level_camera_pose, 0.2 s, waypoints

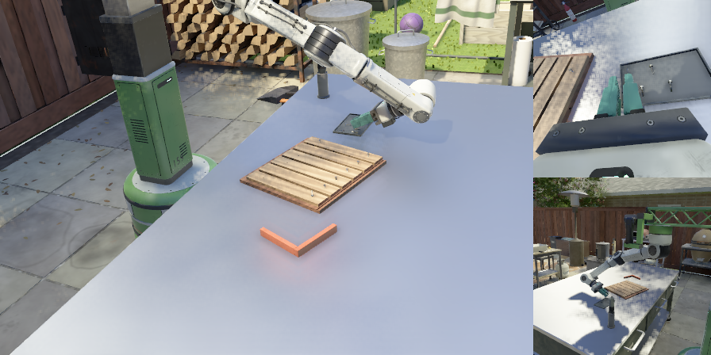R 206 757 1612, -82 46 34, 43 11 90, 11. Base. Camera 1559, -5 50 87, 99 10 0
R552689653418546534543511590011 B500500500

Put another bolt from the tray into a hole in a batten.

R549690655418546533542511590011
